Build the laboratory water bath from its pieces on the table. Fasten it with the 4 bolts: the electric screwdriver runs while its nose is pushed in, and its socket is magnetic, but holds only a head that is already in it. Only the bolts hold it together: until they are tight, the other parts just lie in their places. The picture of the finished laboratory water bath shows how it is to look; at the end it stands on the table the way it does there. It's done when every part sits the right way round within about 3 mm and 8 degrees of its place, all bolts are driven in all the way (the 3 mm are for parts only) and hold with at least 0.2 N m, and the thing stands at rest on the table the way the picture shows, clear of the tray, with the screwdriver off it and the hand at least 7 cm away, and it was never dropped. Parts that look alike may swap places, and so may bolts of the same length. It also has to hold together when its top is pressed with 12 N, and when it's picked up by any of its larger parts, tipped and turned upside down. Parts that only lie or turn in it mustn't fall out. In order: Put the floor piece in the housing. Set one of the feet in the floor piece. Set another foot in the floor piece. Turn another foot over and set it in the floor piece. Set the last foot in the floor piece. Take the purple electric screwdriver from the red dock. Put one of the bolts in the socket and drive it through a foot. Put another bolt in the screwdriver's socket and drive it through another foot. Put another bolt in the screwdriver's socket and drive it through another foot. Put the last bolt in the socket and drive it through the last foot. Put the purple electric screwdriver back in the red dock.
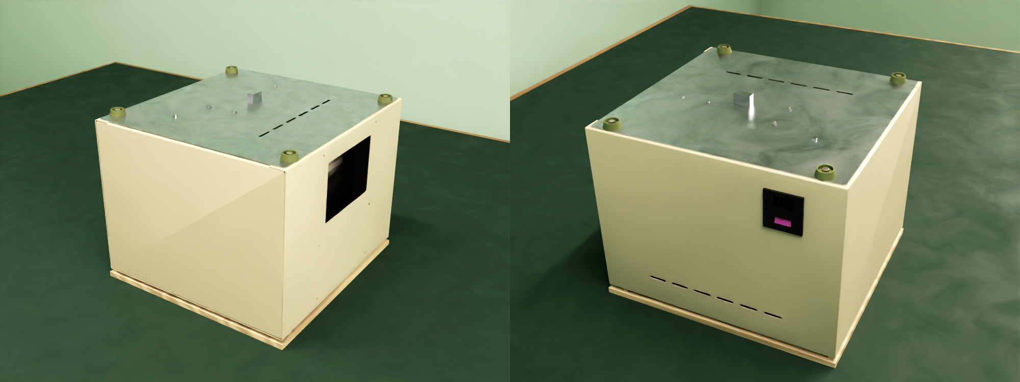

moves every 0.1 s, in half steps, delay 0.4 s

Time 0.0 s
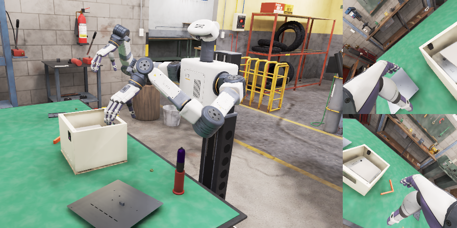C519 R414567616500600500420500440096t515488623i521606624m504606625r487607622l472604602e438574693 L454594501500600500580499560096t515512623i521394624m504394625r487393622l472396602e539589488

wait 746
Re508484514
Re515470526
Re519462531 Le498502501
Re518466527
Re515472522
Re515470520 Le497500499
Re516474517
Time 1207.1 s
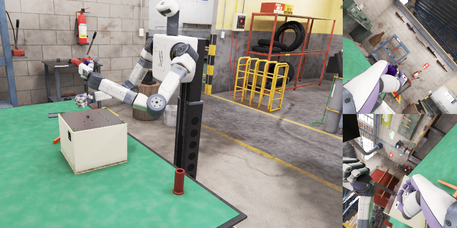C519 R390609613566479428426499433000t518540605i519551608m506543568r490541561l479540555e434619722 L393564630514491599598514488000t535436602i520462567m505463567r491467563l478469560e487600568

hold
hold
R500502500t500499500i500501499m500500502r500500501l500499501
R500506500t499496501i499506500m500499503r500499503l500499503 Ll501492488
R497510503t499495501i499508500m500499504r500499505l500499504
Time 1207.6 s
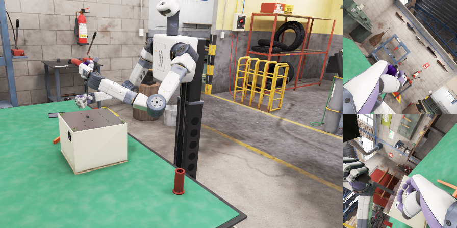C519 R390609613566479428426499433000t518540605i519551608m506543568r490541561l479540555e434619722 L393564630514491599598514488000t535436602i520462567m505463567r491467563l478469560e487600568

R491512510r500499503
R484514519t500497500m500500502r500500502
R477514527t500501500i500499500m500501502 Li501494491
R468514537t500501500
R464510539m500501501
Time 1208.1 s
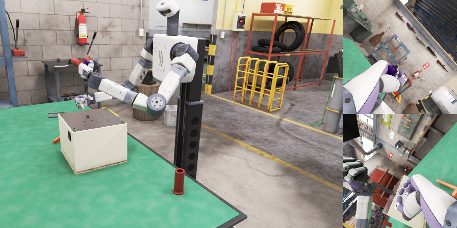C519 R389611614566479428426499433000t517536606i518559607m506542572r490540565l478539559e434619721 L393564630514491599598514488000t535436602i520462567m505463567r491467563l478469560e487600568

R472506531
R482504520
R491502510 Ll500492488
hold
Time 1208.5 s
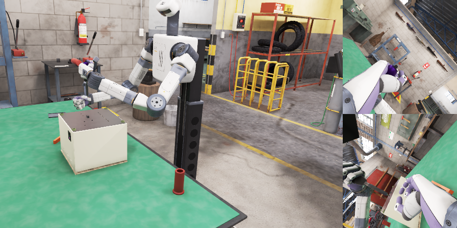C519 R383614620566479428426499433000t517536606i518558608m506543574r490540566l478539559e433618723 L393564630514491599598514488000t535436602i520462567m505463567r491467563l478469560e487600568

hold
hold
hold
hold
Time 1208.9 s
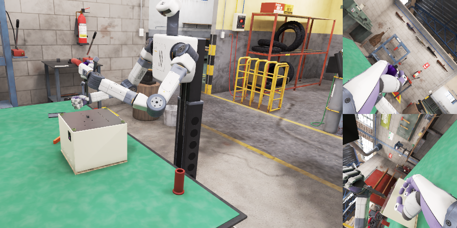C519 R381614623566479428426499433000t517536606i518558607m506543574r490540566l478539559e431617723 L393564630514491599598514488000t535436602i520462567m505463567r491467563l478469560e487600568

Lr498490491
hold
hold
hold
hold
hold
hold
Lr499490491
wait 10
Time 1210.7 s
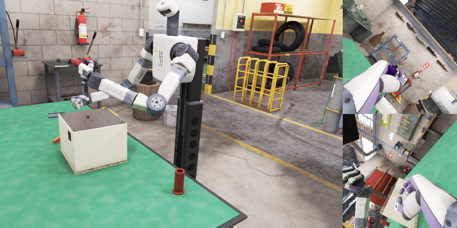C519 R381614623566479428426499433000t517536606i518558607m506543574r490540566l478539559e431617723 L393564630514491599598514488000t535436602i520462567m505463567r491467563l478469560e487600568

hold
hold
hold
Lr499490491
hold
hold
hold
hold
hold
hold
hold
hold
Li500493491l500492489
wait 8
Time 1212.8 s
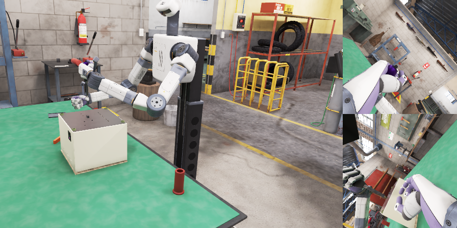C519 R381614623566479428426499433000t517536606i518558607m506543574r490540566l478539559e431617723 L393564630514491599598514488000t535436602i520462567m505463567r491467563l478469560e487600568

hold
Ll500492488
hold
hold
Li501494491
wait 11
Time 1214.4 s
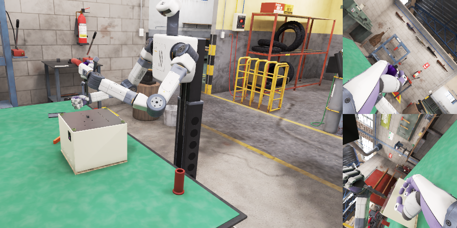C519 R381614623566479428426499433000t517536606i518558607m506543574r490540566l478539559e431617723 L393564630514491599598514488000t535436602i520462567m505463567r491467563l478469560e487600568

hold
hold
hold
hold
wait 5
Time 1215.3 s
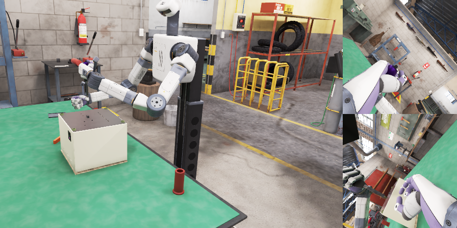C519 R381614623566479428426499433000t517536606i518558607m506543574r490540566l478539559e431617723 L393564630514491599598514488000t535436602i520462567m505463567r491467563l478469560e487600568

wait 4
Lr500490491
hold
hold
Ll501492488
Lr499490491
hold
Ll500492488
Lr498490491l499490487
hold
hold
hold
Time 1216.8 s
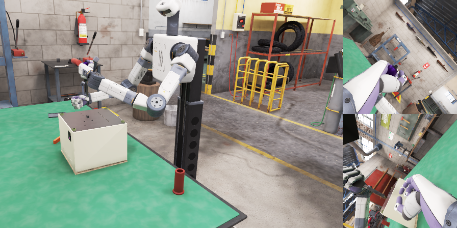C519 R381614623566479428426499433000t517536606i518558607m506543574r490540566l478539559e431617723 L393564630514491599598514488000t535436602i520462567m505463567r491467563l478469560e487600568

hold
hold
hold
hold
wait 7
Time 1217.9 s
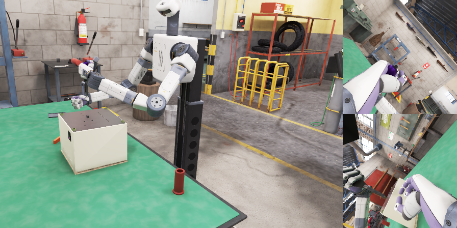C519 R381614623566479428426499433000t517536606i518558607m506543574r490540566l478539559e431617723 L393564630514491599598514488000t535436602i520462567m505463567r491467563l478469560e487600568

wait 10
Lr499490491
hold
hold
hold
hold
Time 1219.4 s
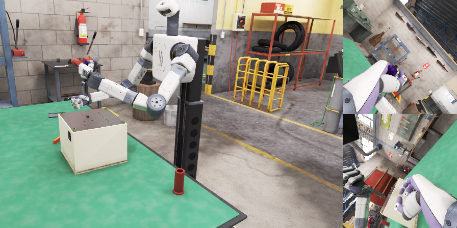C519 R381614623566479428426499433000t517536606i518558607m506543574r490540566l478539559e431617723 L393564630514491599598514488000t535436602i520462567m505463567r491467563l478469560e487600568

hold
hold
hold
hold
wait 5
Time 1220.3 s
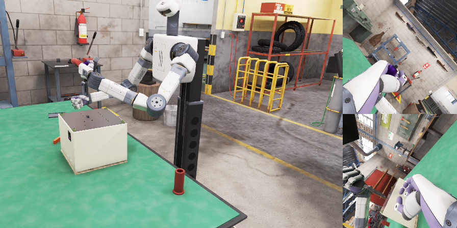C519 R381614623566479428426499433000t517536606i518558607m506543574r490540566l478539559e431617723 L393564630514491599598514488000t535436602i520462567m505463567r491467563l478469560e487600568

hold
hold
hold
hold
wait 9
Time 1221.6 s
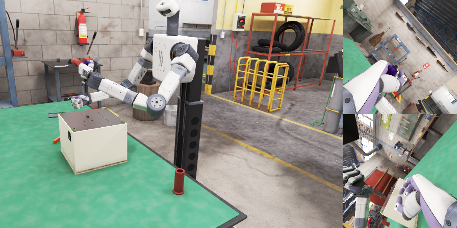C519 R381614623566479428426499433000t517536606i518558607m506543574r490540566l478539559e431617723 L393564630514491599598514488000t535436602i520462567m505463567r491467563l478469560e487600568

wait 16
Li500493492
hold
hold
hold
hold
hold
Li501494491
hold
hold
hold
hold
hold
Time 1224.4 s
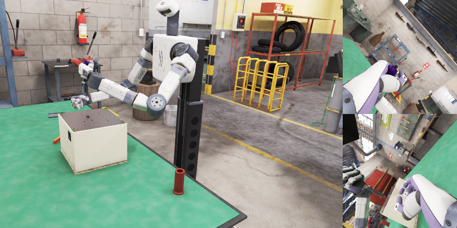C519 R381614623566479428426499433000t517536606i518558607m506543574r490540566l478539559e431617723 L393564630514491599598514488000t535436602i520462567m505463567r491467563l478469560e487600568

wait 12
L500498496
L496496480500496500500
L490494459500492500500
L481492432498486501500
L476488410498484501500e506480474
L471486397498482501500
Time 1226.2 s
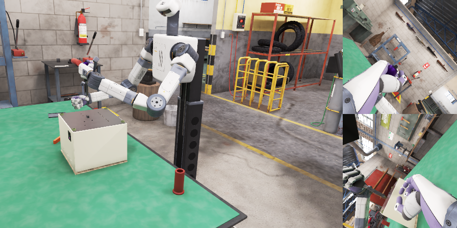C519 R381614623566479428426499433000t517536606i518558607m506543574r490540566l478539559e431617723 L393564629514491599598514488000t535436602i520462567m505463567r491467563l478469560e487600568

L467486395500480500500
L466490397500480500500
L467494399498482501500r499490490
L469490398498482501500e491472482
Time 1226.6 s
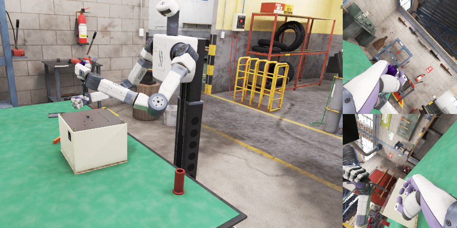C519 R381614623566479428426499433000t517536606i518558607m506543574r490540566l478539559e431617723 L388562615504491599599514497000t535436602i520462567m505463567r491467563l478469560e488597563

L469488398498480501500
L467488399500480500500
L466498408500480500500
L472516427500482500500
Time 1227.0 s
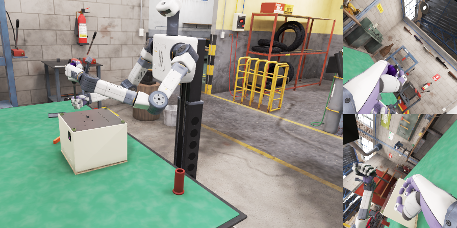C519 R381614623566479428426499433000t517536606i518558607m506543574r490540566l478539559e431617724 L381561594492491599599514510000t535436602i520462567m505463567r491467562l478469560e486593561

L480532447497484499500
L490538472497490499500r499490491
L497532488500494500500
L500520500500496500500
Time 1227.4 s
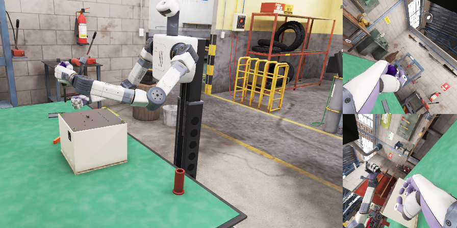C519 R381614623566479428426499433000t517536606i518558607m506543574r490540566l478539559e431617724 L374559574478490597596514523000t535436602i520462567m505463567r491467562l478469560e483588559

hold
L501500502
hold
hold
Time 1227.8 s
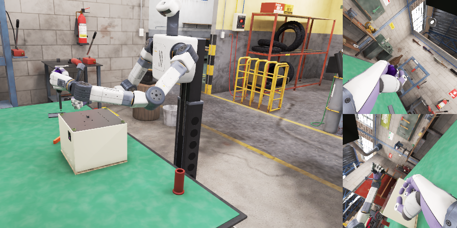C519 R381614623566479428426499433000t517536606i518558607m506543574r490540566l478539559e431617724 L372566569472490596595514529000t535436602i520462567m505463567r491467562l478469560e483590561

Li500494491r499489491
hold
Lm499491492
hold
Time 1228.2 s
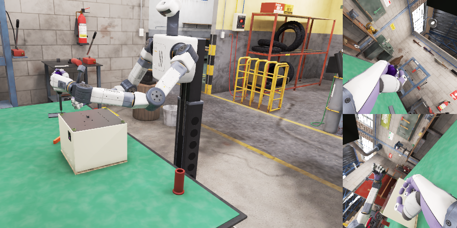C519 R381614623566479428426499433000t517536606i518558607m506543574r490540566l478539559e431617724 L372567569472491595594514530000t535436602i520462567m505463567r491467562l478469560e483590561

hold
hold
Li501494491
Lm500491492
hold
Lr498489492
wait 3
Lr499490491
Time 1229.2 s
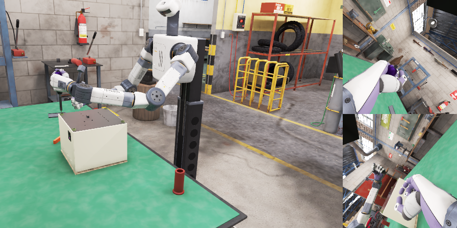C519 R381614623566479428426499433000t517536606i518558607m506543574r490540566l478539559e431617724 L372567569472491595594514530000t535436602i520462567m505463567r490467563l478469560e483590561

hold
hold
hold
Lm500491492
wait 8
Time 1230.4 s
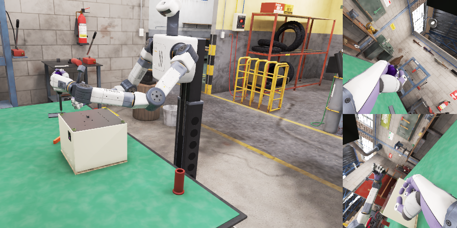C519 R381614623566479428426499433000t517536606i518558607m506543574r490540566l478539559e431617724 L372567569472491595594514530000t535436602i520462567m505463567r491467563l478469560e483590561

hold
hold
hold
hold
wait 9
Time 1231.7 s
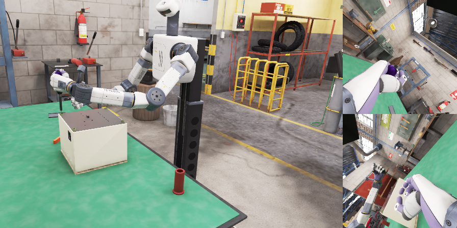C519 R381614623566479428426499433000t517536606i518558607m506543574r490540566l478539559e431617724 L372567569472491595594514530000t535436602i520462567m505463567r491467563l478469560e483590561

hold
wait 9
Ll500489488
Lr499490490
hold
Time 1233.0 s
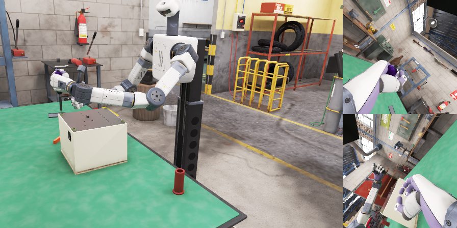C519 R381614623566479428426499433000t517536606i518558607m506543574r490540566l478539559e431617724 L372567569472491595594514530000t535436602i520462567m505463567r491467563l478469560e483590561

hold
hold
hold
Lr499490491
Ll499490488
Lm500490492
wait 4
L501498502
L502498506
L503500507
L501502508
L500502506
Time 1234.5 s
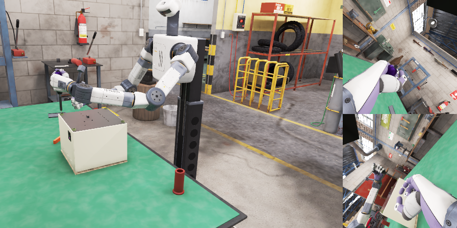C519 R381614623566479428426499433000t517536606i518558607m506543574r490540566l478539559e431617724 L372567569472491595594514530000t535436602i520462567m506463567r491467562l478469560e483590561

hold
L500502500l499490488
hold
hold
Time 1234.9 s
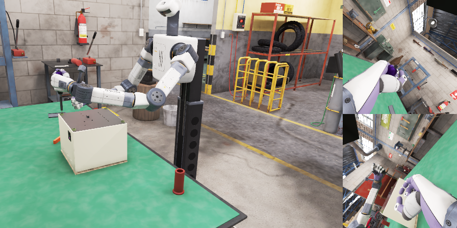C519 R381614623566479428426499433000t517536606i518558607m506543574r490540566l478539559e431617724 L372567570472491595594514530000t535436602i520462567m506463567r491467562l478469560e484591561

Lr499489492
hold
hold
hold
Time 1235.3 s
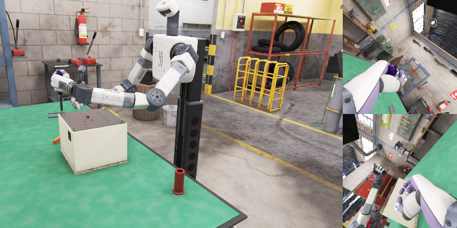C519 R381614623566479428426499433000t517536606i518558607m506543574r490540566l478539559e431617724 L372568570472491595594514530000t535436602i520462567m506463567r491467562l478469560e484591561

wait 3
Li500494491
Lr498490491
hold
Ll499490487
hold
Lr499490491
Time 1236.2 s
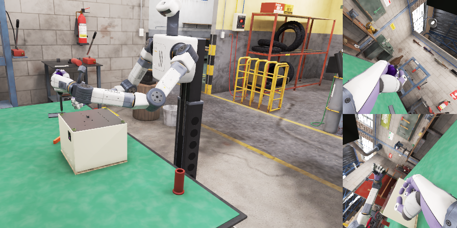C519 R381614623566479428426499433000t517536606i518558607m506543574r490540566l478539559e431617724 L372568570472491595594514530000t535436602i520462567m506463567r491467563l478469560e484591561

hold
Lm500491492
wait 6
Li501494491
Ll500490487
hold
hold
hold
